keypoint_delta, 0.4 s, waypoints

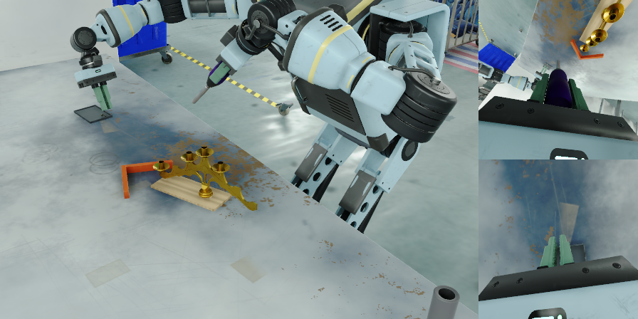R -408 633 1492, 30 91 -30, -71 0 -70, 8. L -36 376 1080, -47 70 54, -52 27 -81, 36. Base. Camera 1442, 0 48 88, 100 -1 0

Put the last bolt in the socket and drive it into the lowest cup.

R484504518506500508503499499 L501498500518490529481509470 B500500500
